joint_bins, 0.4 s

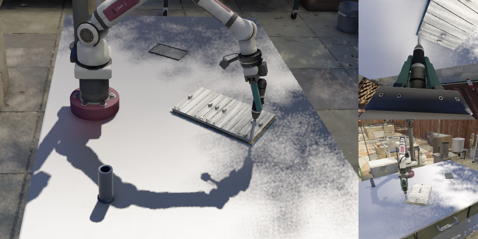R joints 24 41 77 -12 48 -14, 516 -229 157, 31 -13 -94, 40 92 0, 31. Camera 69 -1439 925, 13 82 -56, 99 -12 7

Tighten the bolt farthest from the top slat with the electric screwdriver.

128 126 127 127 132 127 0
